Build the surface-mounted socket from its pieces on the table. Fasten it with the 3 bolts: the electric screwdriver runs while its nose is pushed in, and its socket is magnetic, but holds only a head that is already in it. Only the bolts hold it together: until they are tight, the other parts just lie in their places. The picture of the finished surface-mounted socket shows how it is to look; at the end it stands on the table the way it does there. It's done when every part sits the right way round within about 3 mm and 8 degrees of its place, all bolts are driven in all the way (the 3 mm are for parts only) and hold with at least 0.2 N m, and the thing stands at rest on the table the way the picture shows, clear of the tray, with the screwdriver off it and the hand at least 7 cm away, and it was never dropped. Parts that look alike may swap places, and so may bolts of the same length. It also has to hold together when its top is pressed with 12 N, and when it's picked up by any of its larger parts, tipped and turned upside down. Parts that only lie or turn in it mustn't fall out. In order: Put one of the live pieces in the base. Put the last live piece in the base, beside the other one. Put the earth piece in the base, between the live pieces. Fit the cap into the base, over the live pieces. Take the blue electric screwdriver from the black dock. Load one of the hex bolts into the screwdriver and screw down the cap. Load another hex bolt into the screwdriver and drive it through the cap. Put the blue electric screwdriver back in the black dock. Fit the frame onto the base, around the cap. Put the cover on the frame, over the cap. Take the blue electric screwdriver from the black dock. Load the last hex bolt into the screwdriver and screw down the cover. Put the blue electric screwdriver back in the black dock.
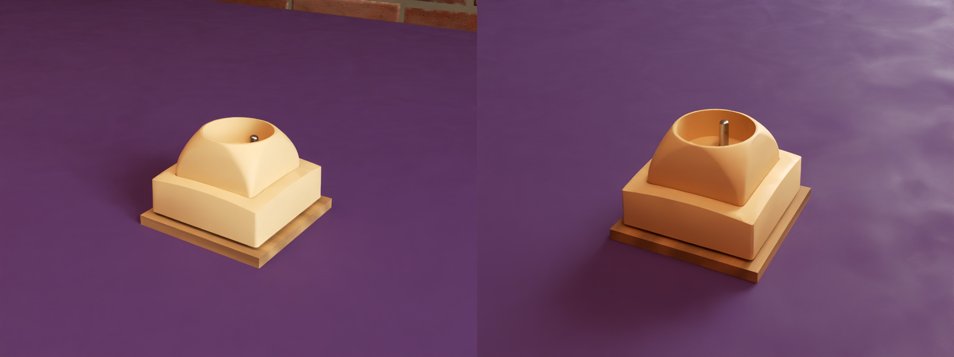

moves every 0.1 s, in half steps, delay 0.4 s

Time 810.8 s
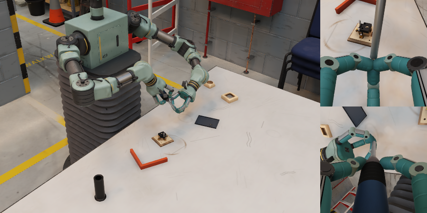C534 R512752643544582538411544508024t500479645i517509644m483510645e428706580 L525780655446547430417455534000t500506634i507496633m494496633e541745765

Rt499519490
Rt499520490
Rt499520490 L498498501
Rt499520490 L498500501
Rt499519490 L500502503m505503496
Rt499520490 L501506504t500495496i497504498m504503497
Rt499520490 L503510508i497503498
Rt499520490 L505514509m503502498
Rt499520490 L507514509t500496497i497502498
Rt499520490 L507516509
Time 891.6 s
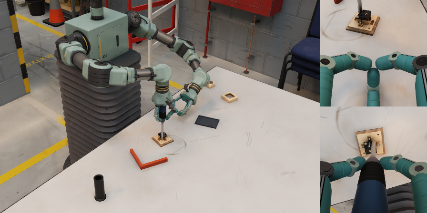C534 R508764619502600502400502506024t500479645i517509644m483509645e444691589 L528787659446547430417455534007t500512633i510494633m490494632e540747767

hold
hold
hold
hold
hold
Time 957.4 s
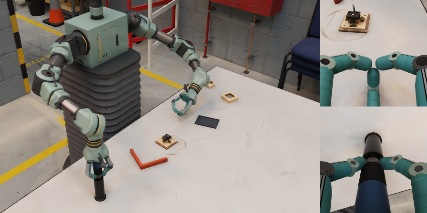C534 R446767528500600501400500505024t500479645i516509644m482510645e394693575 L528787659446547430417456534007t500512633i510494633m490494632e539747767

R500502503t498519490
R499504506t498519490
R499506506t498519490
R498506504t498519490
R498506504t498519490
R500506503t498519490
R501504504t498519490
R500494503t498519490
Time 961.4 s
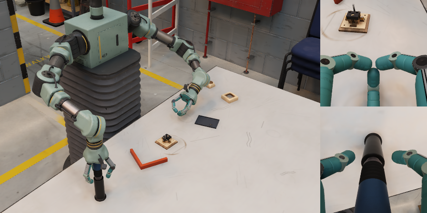C534 R445769528500600501400500505061t500461647i533519646m467519647e394694574 L528787659446547430417456534007t500512633i510494633m490494632e539747767

R497396502
R497414502
R498436504
R499462506
R500480503
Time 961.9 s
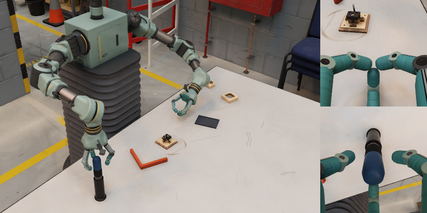C534 R446750529500600500400500505061t500461647i533519646m467519647e393685576 L528787659446547430417456534007t500512633i510494633m490494632e539747767

R500492503
hold
hold
hold
hold
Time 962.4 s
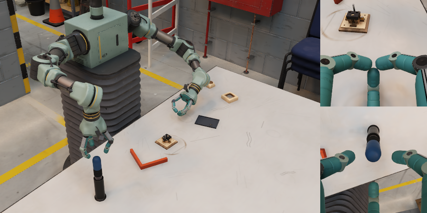C534 R445737529500600500400500505061t500461647i533519646m467519647e393678577 L528787659446547430417456534007t500512633i510494633m490494632e539747767

hold
hold
hold
hold
hold
hold
hold
R498496504
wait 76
L500496503
L500486503
L500474503
L498456501
L498442501
L500442503
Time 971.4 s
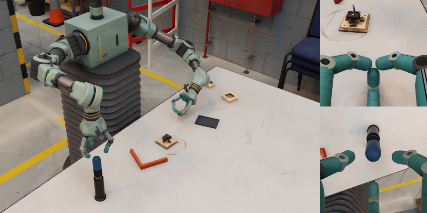C534 R445737529500600501400500505061t500461647i533519646m467519647e393678577 L528787659446547430417455534007t500512633i510494633m490494632e539747767

L500450503
L498470504
hold
L500494503
hold
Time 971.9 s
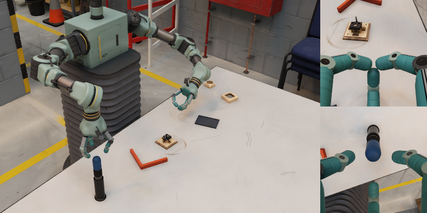C534 R445737529500600501400500505061t500461647i533519646m467519647e393678577 L528777659446547430417456534007t500512633i510494633m490494632e541743768

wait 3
Lt500504504i504498504m496498504
Lt500521513i519489514m481489514
Lt500542517i537479517m463479517
Lt500556511i550471511m450471511
Lt500547502i544474502m456475502
Lt500532496i529483496m471483496
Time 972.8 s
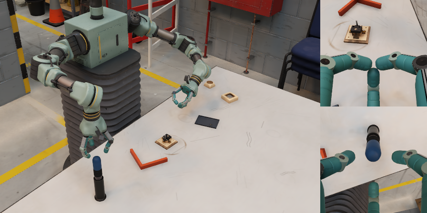C534 R445737529500600501400500505061t500461647i533519646m467519647e393678577 L528774659446547430417456534008t500512633i510494633m490494633e542741768

hold
Li505497498m495497498
hold
hold
hold
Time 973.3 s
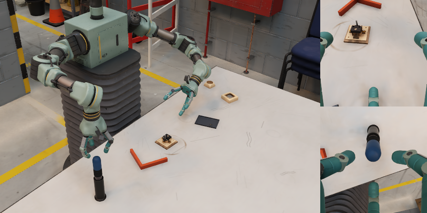C534 R445737529500600501400500505061t500461647i533519646m467519647e393678577 L528774659446547430417456534136t500576648i566462648m434462648e542741768

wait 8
L505498506503498500500t500499500i499501500
L517496515511496501500
L536496530522490503500t500496502i496503502m504503502
L560496547535484503500t500487504i485509505m517510505
L579498562546476504500t500478505i472516506m529517506
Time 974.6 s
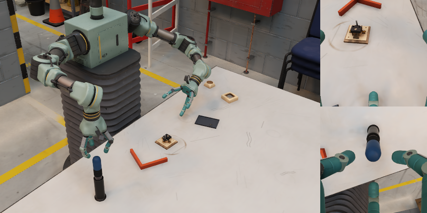C534 R445737529500600501400500505061t500461647i533519646m467519647e393678577 L528774659446547430417456534142t500582646i571459646m429459646e542741768

L595496573555470505500t500467503i458524502m542524502
L602496578558466503500t500476501i469518499m531518499
L605496583558464503500t500477497i471517493m529517493
L605496583558460500500t500512496i513492495m487493495
L604496581556458497500t500516496i526485497m474485497
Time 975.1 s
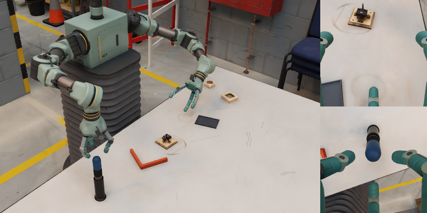C534 R445737529500600501400500505061t500461647i533519646m467519647e393678577 L538775666451559435416449518119t500570650i558467651m443467651e545734771

L604496581553456494500t500510497i522487499m477487499
L604500581552454492500t500507498i517490499m483490499
L603500582550452489500t500500499i505497499m495497499
L603500582550450486500t500506500i507496500m493496500
L603500582546450484500t500501500i501499500m498499500
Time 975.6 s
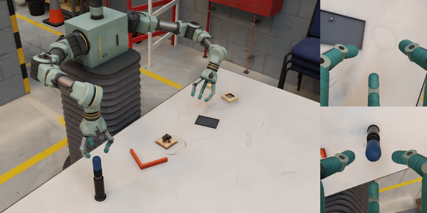C534 R445737529500600500400500505061t500461647i533519646m467519647e393678577 L561775684466582455419450471077t500555648i537479648m464479648e549720773

L601502581544450481500i501500500
L595512576538454480500t500497500i498501500m502501500
L585528566531462481500
L569542553522474486500
L547554537513484490500
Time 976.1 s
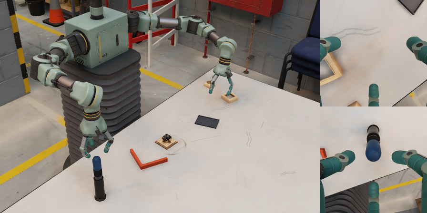C534 R445737529500600500400500505061t500461647i533519646m467519647e393678577 L585776703485597480435475428106t500561647i553470647m447470647e551711770

L527552522
L511540511
L501524504
L497510502
hold
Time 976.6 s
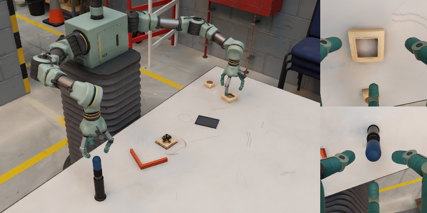C534 R445737529500600500400500505061t500461647i533519646m467519647e393678577 L603783717499600499456499410101t500558647i551470647m449471647e552711764

hold
hold
hold
hold
hold
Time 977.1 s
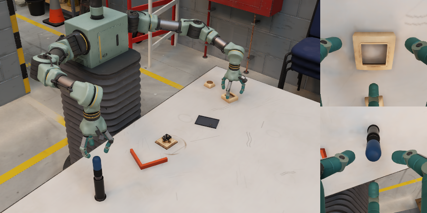C534 R445737529500600500400500505061t500461647i533519646m467519647e393678577 L605789718500600500457500410101t500558647i551471647m449471647e552714763

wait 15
L498502501
L498508501
L497516502
L497522502
L497526502
L497528502
L496522501
L498516501
hold
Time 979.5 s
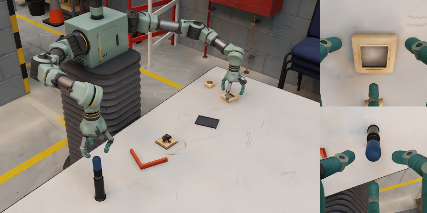C534 R445737529500600500400500505061t500461647i533519646m467519647e393678577 L605792718500600500457500410101t500558647i551471647m449471647e552715762

hold
hold
hold
hold
hold
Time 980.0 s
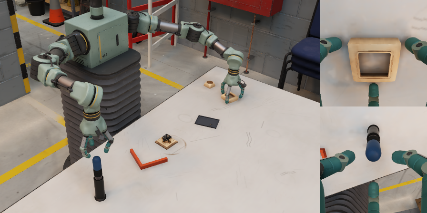C534 R445737529500600500400500505061t500461647i533519646m467519647e393678577 L605797718500600500457500410101t500558647i551471647m449471647e552718761

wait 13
Lt500501500i501500500
Lt500497500i497502500m504502500
hold
Lt500496500
Lt500497500i497502500m503502500
Li497502500
Lt500498500
Lt500501500i499500500m501501500
Lt500497500i494503499m507504499
Lt500492500i488507499m513507499
Lt500488499i484509498m516509498
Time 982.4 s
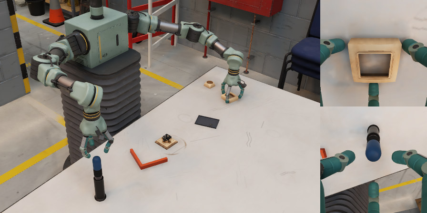C534 R445737529500600500400500505061t500461647i533519646m467519647e393678577 L605797718500600500457500410090t500553647i546474647m454474647e552718761

Lt500489498m511506498
Lt500501500i505498500m493496500
Lm492495500
Li506498500m491495500
Lm496498500
Lt500499500i499500500m501500500
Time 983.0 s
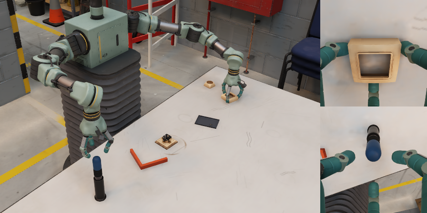C534 R445737529500600500400500505061t500461647i533519646m467519647e393678577 L605797718500600500457500410074t500548646i538477646m464479646e552718761

Lt500498500i497502500m504502500
Lt500494499i491505499m508505499
Lt500489498i487508498m513508498
Lt500487498i485509497m514508498
Lt500486498i485510497m513507498
Li485511497
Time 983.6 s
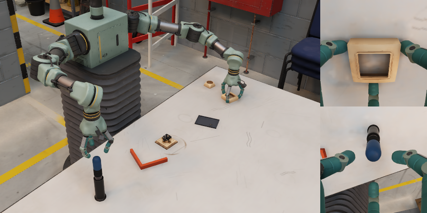C534 R445737529500600500400500505061t500461647i533519646m467519647e393678577 L605797718500600500457500410083t500549647i543475647m457475646e552718761

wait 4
Li486512497
hold
hold
Lm511507498
hold
Li486512497
hold
hold
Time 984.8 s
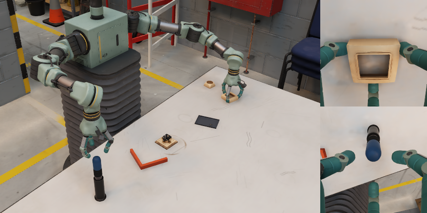C534 R445737529500600500400500505061t500461647i533519646m467519647e393678577 L605797718500600500457500410073t500546646i539477646m464478646e552718761

hold
L496494501
L496490501i486513497
L498482501
L500474503
L498470501
L497474502
L497482500
L498490501
hold
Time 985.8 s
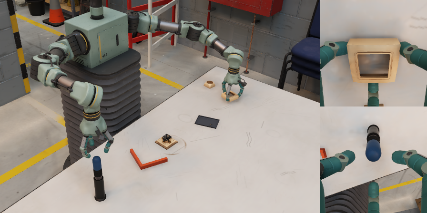C534 R445737529500600500400500505061t500461647i533519646m467519647e393678577 L605794718500600500457500410073t500546646i540477646m464479646e552717761

Lm510508498
hold
hold
Li486513497m510507498
hold
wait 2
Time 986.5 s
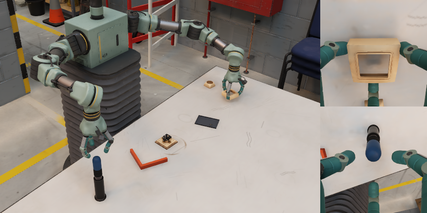C534 R445737529500600500400500505061t500461647i533519646m467519647e393678577 L605791718500600500457500410073t500546646i540477646m464479646e552715762

hold
hold
Lm509507498
hold
hold
hold
hold
hold
hold
hold
hold
hold
hold
Lm508507498
hold
hold
hold
Li487513497
hold
Lm508506498
hold
hold
hold
hold
hold
hold
hold
hold
Lm507506498
hold
hold
hold
hold
hold
Li487514497
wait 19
Lt501487498
Lt501487498
Lt501487498i487513497
Lt501487498
Lt501487498
Lt501487498
Lt501487498
Lt501487498
Lt501487498
Lt501487498
Lt501487498
Lt501487498
Lt501487498
Lt501487498
Lt501487498
Lt501487498
Lt501487498
Lt501487498m506507499
Lt501487498
L496494501t501487498
L493482498
L487466493m507506498
L477448480500504500500
L463438466500508500500
L446444444500518500500
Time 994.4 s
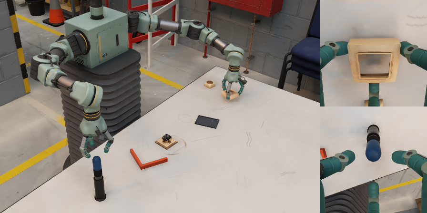C534 R445737529500600500400500505061t500461647i533519646m467519647e393678577 L605791718500600500457500410074t500547646i540478646m463480646e552715762

L430458427500526500500
L417476413501534502500
L409488406501538502500
L405496402501540502500
L405498402500540500500
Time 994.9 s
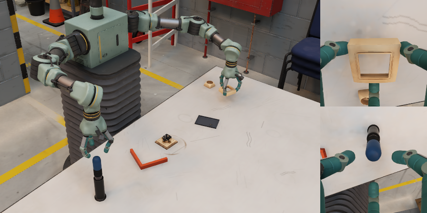C534 R445737529500600500400500505061t500461647i533519646m467519647e393678577 L598781710500600500451500413074t500547646i540478646m463480646e552710764

L405498402500540500500
L405496402500540500500
L407496400498540501500
L407494400498540501500
L407494400498540501500
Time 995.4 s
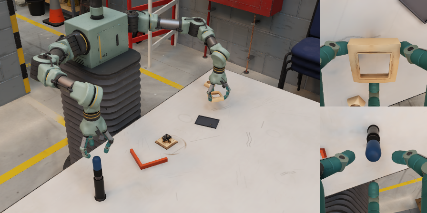C534 R445737529500600501400500505061t500461647i533519646m467519647e393678577 L578779689500600501428501431074t500547646i540478646m463480646e553708756

L408496402500542500500
L408498402500542500500m507505499e477508396
L409498403500540500500
L406498403498540501500
L406496403500540500500
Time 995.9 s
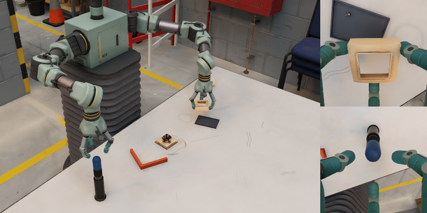C534 R445737529500600501400500505061t500461647i533519646m467519647e393678577 L557778666500600501410500456073t500547646i540478646m463480646e553708738

L407498400500540500500
L407498400500540500500
L408498402498540501500
L410498405498540501500
L419506416498536501500e426514408
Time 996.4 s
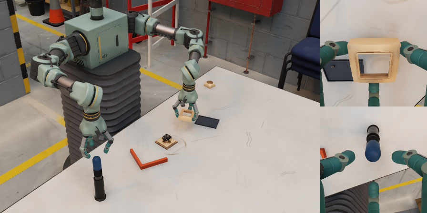C534 R445737529500600501400500505061t500461647i533519646m467519647e393679577 L537778644500600501401501487073t500547646i540478646m464480646e546708716

L431518432499530498500
L453532456499520498500
L472544477499512498500
L488546491
L496540498
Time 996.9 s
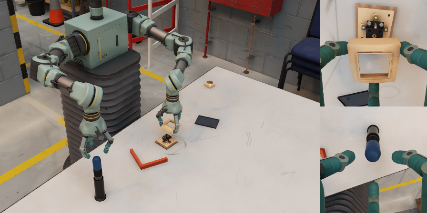C534 R445737528500600501400500505061t500461647i533519646m467519647e393678577 L518779623500600501401500516073t500547646i540478646m464480646e532708692

L497530502
L498520504
hold
hold
hold
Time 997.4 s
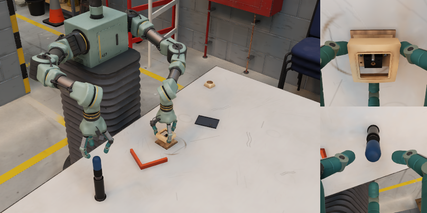C534 R445737529500600500400500505061t500461647i533519646m467519647e393678577 L513789618501600501403500523073t500547646i540478646m464480646e524714685

hold
hold
hold
hold
hold
hold
hold
hold
hold
hold
Lt501487498
Lt501487498
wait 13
Lt501487498
Lt501487498
Lt501487498
Lt501487498m507505498
Lt501487498
Lt501487498
hold
hold
hold
hold
hold
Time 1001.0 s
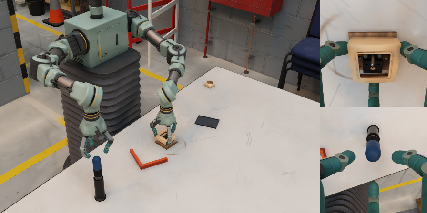C534 R445737529500600501400500505061t500461647i533519646m467519647e393678577 L513791618501600501403501523073t500547646i540478646m464480646e524716685

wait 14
L501498504
L502500503
L504502505
L504504505500500503500
L504504505
L502504503
L500504503
L500506503
hold
hold
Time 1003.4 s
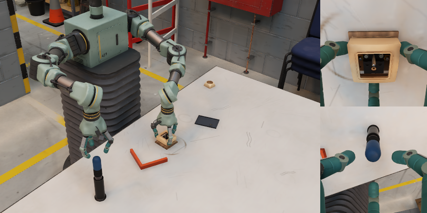C534 R445737529500600501400500505061t500461647i533519646m467519647e393678577 L514792618500600501403499523073t500547646i540478646m464480646e524717686

L498498504
hold
hold
hold
hold
hold
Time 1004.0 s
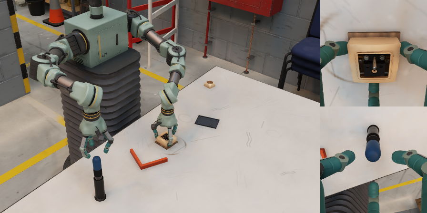C534 R445737529500600501400500505061t500461647i533519646m467519647e393678577 L514794618500600501403499523073t500547646i540478646m464480646e524718686

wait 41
Lm507504499
hold
hold
hold
hold
hold
L500498503499502498500
hold
L501500502t501487498m507505499
Lt501487498
Lt501487498
hold
hold
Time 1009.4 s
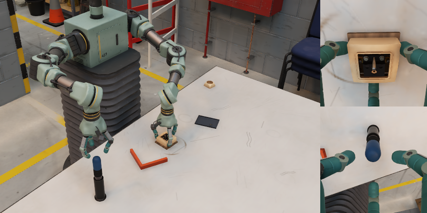C534 R445737529500600501400500505061t500461647i533519646m467519647e393678577 L514794618500600501403500524073t500546646i540478646m464479646e524718686

L498498504t501487498
Lt501487498
L498498504t501487498
L498498504t501487498
Lt501487498
L498500501t501487498
Lt501487498
L500500503t501487498
Lt501487498
Lt501487498
Lt501487498
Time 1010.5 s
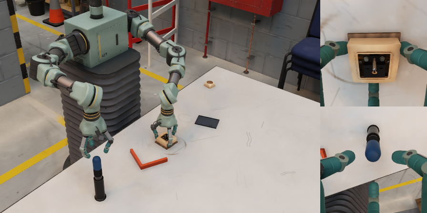C534 R445737529500600501400500505061t500461647i533519646m467519647e393678577 L514794618500600501403500524073t500546646i540478646m464479646e524718686

Lt501487498
Lt501487498
L501502504t501487498
Lt501487498
L501504504t501487498
Lt501487498
Lt501487498
L500496503t501487498
Lt501487498
L500498503t501487498
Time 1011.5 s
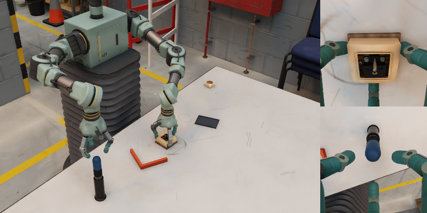C534 R445737529500600501400500505061t500461647i533519646m467519647e393678577 L514794618500600501403500524073t500546646i540478646m464479646e523718686

Lt501487498
Lt501487498
Lt501487498
Lt501487498
Lt501487498
Lt501487498
Lt501487498
Lt501487498
Lt501487498
Lt501487498
Lt501487498
Lt501487498
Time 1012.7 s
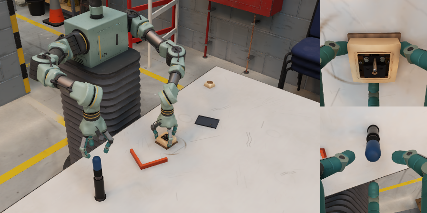C534 R445737529500600501400500505061t500461647i533519646m467519647e393678577 L514794618500600501403500524073t500546646i540478646m464479646e523718686

Lt501487498m507506498
Lt501487498
Lt501487498
Lt501487498
Lt501487498
Lt501487498
Lt501487498
Lt501487498
Lt501487498
Lt501487498
Lt501487498
Lt501487498
Lt501487498
Lt501487498
Lt501487498
Lt501487498
Lt501487498
Lt501487498
Lt501487498
Lt501487498
Lt501487498
Lt501487498m507505498
Lt501487498
hold
Lt501487498
Lt501487498m507505499
Lt501487498
Lt501487498
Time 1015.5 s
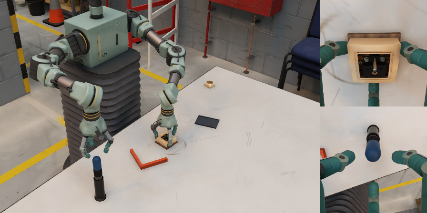C534 R445737529500600501400500505061t500461647i533519646m467519647e393678577 L514794618500600501403500524073t500546646i540478646m464479646e523718686

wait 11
L499498506499498498500
L499496506498498497500
hold
L498498504
hold
hold
L499498506
hold
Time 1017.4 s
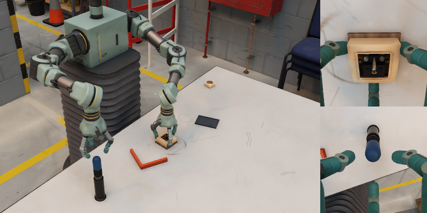C534 R445737529500600501400500505061t500461647i533519646m467519647e393678577 L514794618501600500403501523073t500546646i540478646m464479646e524718686

hold
L498498504
L497498502
hold
L498498501
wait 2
L501496502
hold
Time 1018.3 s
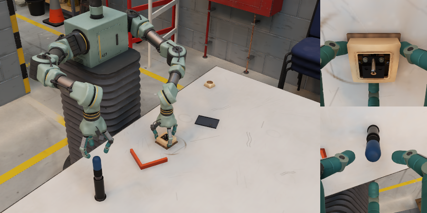C534 R445737529500600501400500505061t500461647i533519646m467519647e393678577 L514795618501600500403501523073t500546646i540478646m464479646e524718686

L501498504
hold
hold
L498498504
hold
L497500502
